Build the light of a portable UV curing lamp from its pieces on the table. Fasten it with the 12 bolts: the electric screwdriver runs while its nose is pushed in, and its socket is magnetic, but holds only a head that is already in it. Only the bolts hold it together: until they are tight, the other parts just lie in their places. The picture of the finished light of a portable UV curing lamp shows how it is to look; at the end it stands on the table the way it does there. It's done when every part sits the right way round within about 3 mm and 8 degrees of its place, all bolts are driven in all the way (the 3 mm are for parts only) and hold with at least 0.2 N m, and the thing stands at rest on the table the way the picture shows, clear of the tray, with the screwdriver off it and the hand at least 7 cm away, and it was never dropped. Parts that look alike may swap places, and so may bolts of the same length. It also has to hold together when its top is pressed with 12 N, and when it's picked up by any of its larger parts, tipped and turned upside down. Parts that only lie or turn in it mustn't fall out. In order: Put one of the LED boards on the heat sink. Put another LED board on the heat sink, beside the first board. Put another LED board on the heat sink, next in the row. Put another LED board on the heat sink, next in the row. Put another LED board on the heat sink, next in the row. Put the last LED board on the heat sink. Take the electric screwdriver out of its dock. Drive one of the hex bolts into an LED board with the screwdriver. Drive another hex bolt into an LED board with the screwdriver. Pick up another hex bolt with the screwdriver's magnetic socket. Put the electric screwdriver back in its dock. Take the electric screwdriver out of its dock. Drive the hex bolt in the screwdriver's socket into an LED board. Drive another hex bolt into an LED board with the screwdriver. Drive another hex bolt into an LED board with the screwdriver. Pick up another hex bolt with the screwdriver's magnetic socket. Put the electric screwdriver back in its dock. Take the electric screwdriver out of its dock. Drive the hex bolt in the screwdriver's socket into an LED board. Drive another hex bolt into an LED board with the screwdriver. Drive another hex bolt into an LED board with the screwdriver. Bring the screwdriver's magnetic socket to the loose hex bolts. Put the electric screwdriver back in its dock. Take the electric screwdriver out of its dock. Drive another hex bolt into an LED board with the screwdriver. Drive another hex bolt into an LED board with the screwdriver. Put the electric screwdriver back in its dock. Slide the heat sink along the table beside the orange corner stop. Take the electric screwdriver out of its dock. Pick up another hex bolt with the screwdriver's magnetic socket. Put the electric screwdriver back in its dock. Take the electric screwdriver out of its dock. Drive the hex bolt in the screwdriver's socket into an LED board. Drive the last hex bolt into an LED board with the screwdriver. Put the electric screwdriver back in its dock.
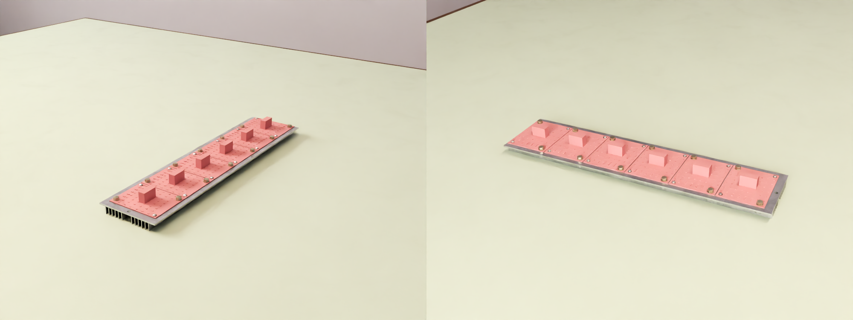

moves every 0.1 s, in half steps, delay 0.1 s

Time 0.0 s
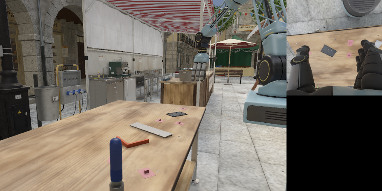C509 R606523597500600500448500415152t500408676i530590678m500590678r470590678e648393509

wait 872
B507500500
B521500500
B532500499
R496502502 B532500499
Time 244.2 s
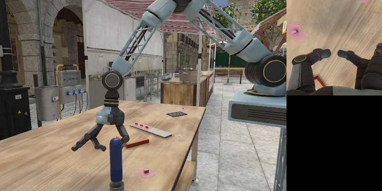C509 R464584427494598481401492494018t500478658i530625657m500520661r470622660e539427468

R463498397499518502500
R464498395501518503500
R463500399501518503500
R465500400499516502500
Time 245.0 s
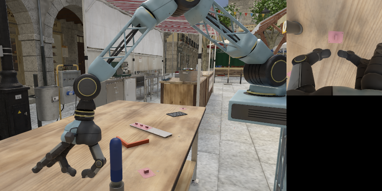C509 R448585385490598483402493517018t500478658i530625657m500520661r470622660e534439434

R494504477
R498502489
hold
hold
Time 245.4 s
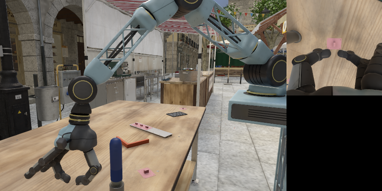C509 R447586380489598483402492519018t500478658i530625657m500520661r470622660e534442429

hold
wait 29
R500502500
R500508500
R494522494
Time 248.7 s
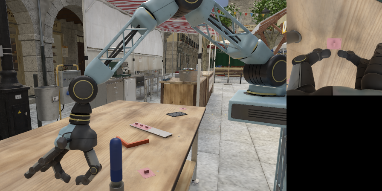C509 R447586380489598483402492519018t500478658i530625657m500520661r470622660e534442429

R489538488500498500500
R489548488
R490548493
R495538497499500502500
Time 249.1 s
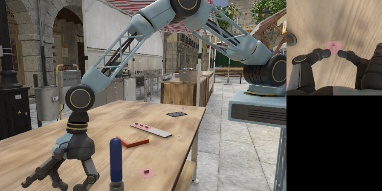C509 R445593378489598483402492518018t500478658i530625657m500520661r470622660e531448427

R500526500
R502514501
R502504501
hold
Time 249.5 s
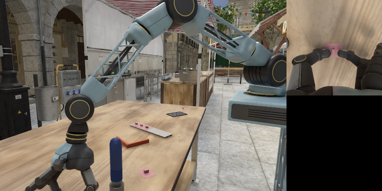C509 R444599378489598483402492518018t500478658i530625657m500520661r470622660e529452426

hold
R500500500t500502500m500497499r500503497
Rt500505500m500494499
hold
Rt500504500m500495500
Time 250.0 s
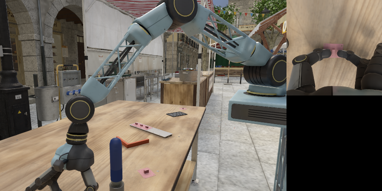C509 R444599378489598483402492518014t500480658i530625657m500517660r470621660e528453426

Rt500504500m500495500
Rm500495500
Rt500504500m500495500
Rt500504500m500495500
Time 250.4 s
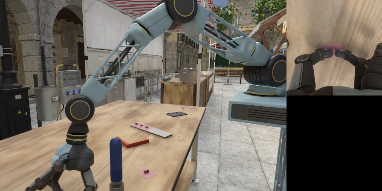C509 R444599378489598483402492518003t500484658i530625657m500511660r470621661e528453426

Rt500500499m500499500
Rt500502498i500498501m500496497r500503498
R502500501i500496504m500495496r500500499
R502496501t500503498i500493506m500494497r500498502
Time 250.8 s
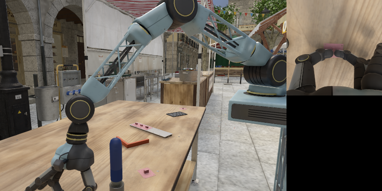C509 R444599378489598483402492518001t500485658i530624657m500510660r470621660e529452426

R501488498t500504498i500492506r500494505
R501476498i500492506m500493497r500492506
R503470499t500505497i500492506m500493496r500494505
R502474501i500492505m500492495r500498502
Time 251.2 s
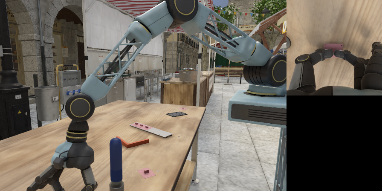C509 R445597377489598483402492518001t500485658i530615664m500509660r470616665e529451426

R500486500t500506497i500492505m500491495r500500499
Ri500492505m500490495r500498501
Rt500507496i500492505m500490494r500496503
Ri500492505r500492505
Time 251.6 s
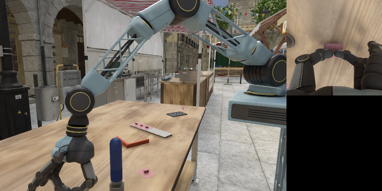C509 R445593377489598483402492518000t500485658i530606670m500509660r470611668e530448427

Ri500494503r500493504
Rr500497501
Ri500498501r500497502
Ri500497501r500495503
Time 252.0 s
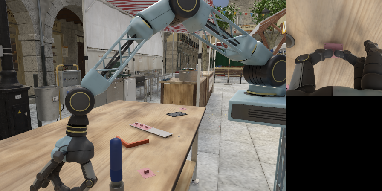C509 R445593377489598483402492518000t500485658i530598675m500509660r470604672e530448427

hold
Rr500498501
Ri500499500r500499500
hold
Rr500499500
Rr500497501
Rr500497501
Rr500496501
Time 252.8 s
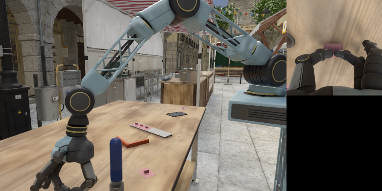C509 R445593377489598483402492518000t500485658i530595676m500509660r470597675e530448427

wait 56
R499498502
R500496500
R502494501
R506488506500502500500
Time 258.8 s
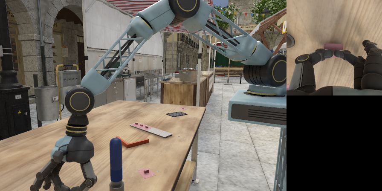C509 R445593377489598483402492518000t500485658i530595676m500509660r470594676e531448427

R508480517500504500500
R516474537500508500500
R526472558500514500500
R537478575500524500500
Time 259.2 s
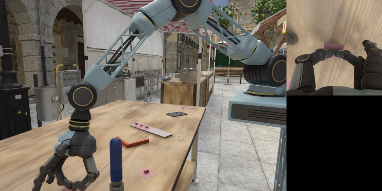C509 R447590381488598483403491521000t500485658i530595676m500509660r470594676e533444429

R542486585500532500500
R545492592499538497500
R544492596499540497500
R546496597501540498500
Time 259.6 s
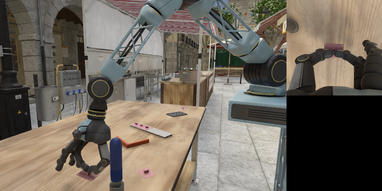C509 R455586399484598486410492542000t500485658i530595676m500509660r470594676e539432435

R544498596501540498500
R542500597501542498500
R541500598501542498500
R544500593501540498500
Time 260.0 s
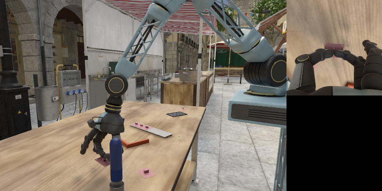C509 R464585420481598491427492568000t500485658i530595676m500509660r470594676e544424439

R543500591500540500500
R544502593500542500500
R545504599501542498500
R545500599501540498500
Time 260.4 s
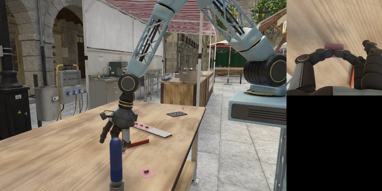C509 R473586441479598496452493587000t500485658i530595676m500509660r470594676e548419444

R543498595501540498500
R541498594500542500500
R539502593500542500500
R539502597501542498500
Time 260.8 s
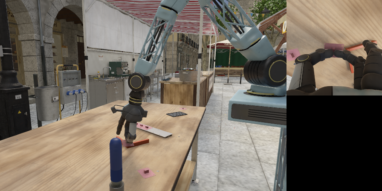C509 R483586462479598502481493598000t500485658i530595676m500509660r470594676e550416450

R542498597499540497500
R548496598500540500500
R552498599500542500500
R546502597500542500500
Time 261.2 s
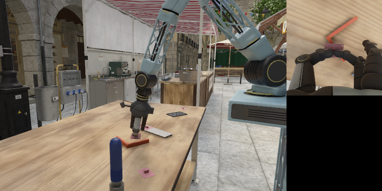C509 R492585483482598508512494599000t500485658i530595676m500509660r470594676e552414458

R541504594501542498500t500506497
R539500593501542498500
R542496590500540500500
R542498592500540500500
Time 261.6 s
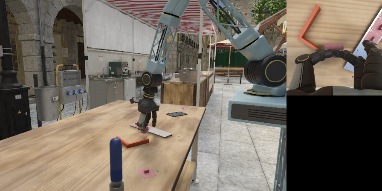C509 R502586504485598513542495591000t500485659i530595676m500509660r470594676e552414465

R543506595501538498500t500507496
R541518587501532498500
R538528577502526501500
R530530560502520501500
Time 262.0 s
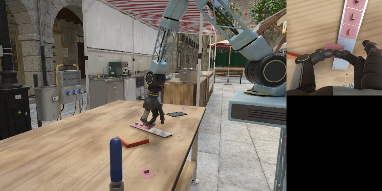C509 R511587523489598516565495576000t500485659i530595676m500508660r470594676e551415474

R521528540500512500500
R510518521
R504508512500502500500
Rm500491495
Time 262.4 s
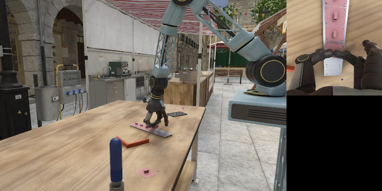C509 R516593533491598517573495569000t500485659i530595676m500508660r470594676e549419484

hold
R499500502
hold
Rt500507495
